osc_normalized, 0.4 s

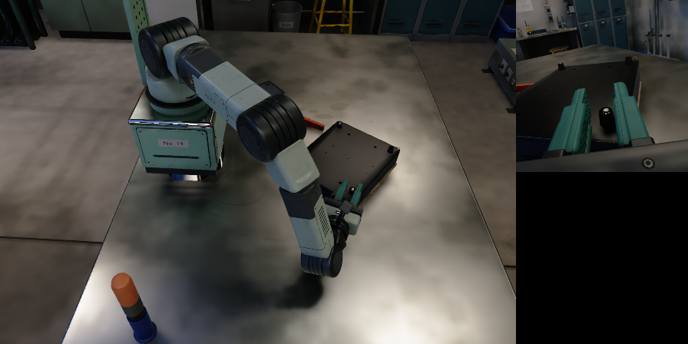R 449 -177 91, 37 93 5, 93 -37 2, 26. Camera 266 -872 831, -5 70 -71, 100 7 -1

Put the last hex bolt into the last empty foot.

[-0.022, 0.102, 0.190, -0.057, -0.024, 0.087, 0.45]
